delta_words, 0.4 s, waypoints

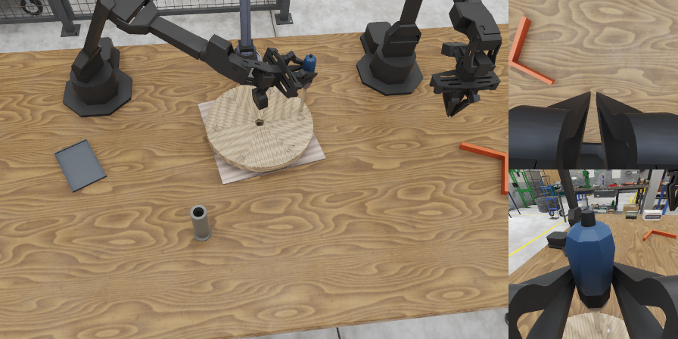R 163 780 817, 85 35 39, 42 0 -91, 31. L 505 787 692, 2 100 -10, -99 1 -10, 6. Camera 1744, 2 84 55, 100 -2 0

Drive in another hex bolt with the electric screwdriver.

R up 8 tipaway 0 close 10 L right 0 tipaway 0 open 1
